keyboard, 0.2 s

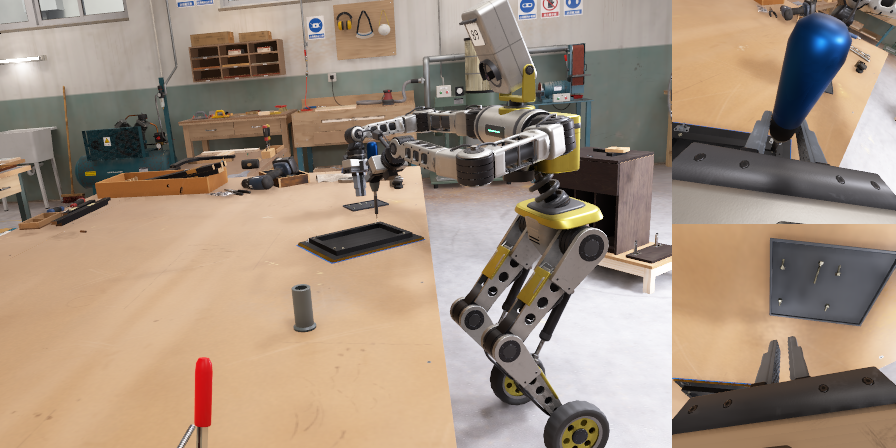R 52 453 2091, 2 97 -23, 75 14 65, 13. L 90 345 1810, -37 52 77, 90 0 44, 34. Base. Camera 521, -2 26 97, 100 8 0

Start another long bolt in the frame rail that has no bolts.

R> f3 w34 i7 e13 l1 L> x10
